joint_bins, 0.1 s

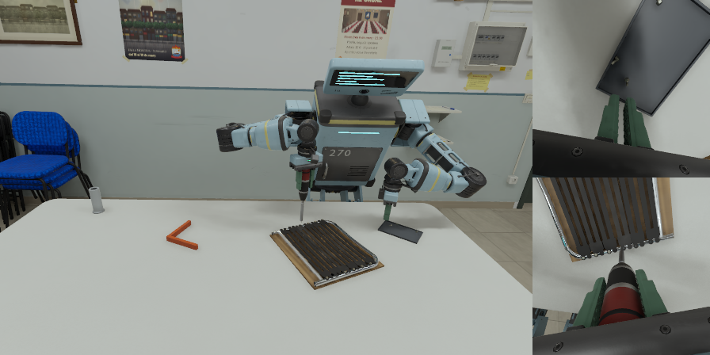R joints 111 59 -71 134 -84 101 51, 371 -241 195, -1 1 -100, 39 -92 -1, 37. L joints 83 34 -77 133 -118 104 160, 325 110 42, 1 0 -100, 92 -38 1, 8. Torso joints 385. Base. Camera 1411 -408 654, -92 2 -38, 1 100 2

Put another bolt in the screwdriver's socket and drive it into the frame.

128 128 128 128 128 128 128 62 127 129 128 127 127 127 129 21 128 128 128 128
